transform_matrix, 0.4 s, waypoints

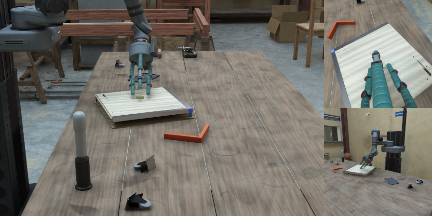R 514 -120 81, -1 -72 -70, -87 -34 36, 56. Base. Camera 588 -1982 649, 1 94 -33, 100 -1 -1
matrix: 0.498 -0.867 -0.010 0.514 -0.608 -0.341 -0.717 -0.120 0.618 0.363 -0.697 0.081; gripper: 0.056
base: 0.000 0.000 0.000

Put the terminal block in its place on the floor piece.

matrix: 0.497 -0.868 -0.012 0.514 -0.817 -0.463 -0.342 -0.128 0.291 0.180 -0.940 0.084
